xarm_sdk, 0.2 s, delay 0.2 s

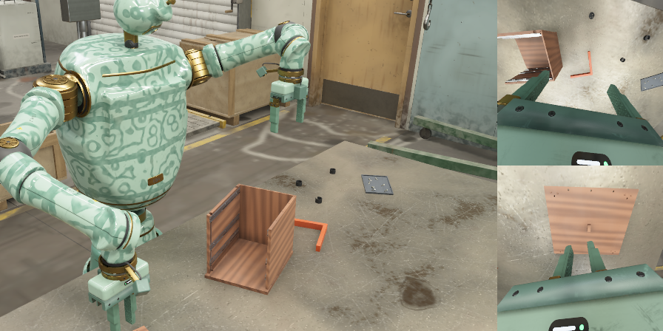R 552 -435 110, -1 0 -100, 6 -100 0, 28. L 468 213 343, 0 0 -100, 0 100 0, 110. Base. Camera 1247 -921 809, -57 71 -40, 77 64 3
right.set_servo_cartesian([551.7, -435.0, 109.7, 179.9, 0.3, 3.6])
right.set_gripper_position(214)
left.set_servo_cartesian([467.9, 212.9, 342.8, -179.9, -0.3, 179.9])
left.set_gripper_position(850)
base.move(0.0, 0.0, 0.0)

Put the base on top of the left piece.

right.set_servo_cartesian([557.9, -458.4, 81.9, 180.1, 0.0, -10.9])
right.set_gripper_position(190)
left.set_servo_cartesian([467.8, 213.1, 342.8, -179.9, -0.2, 179.9])
base.move(0.0, -0.1, 0.0)
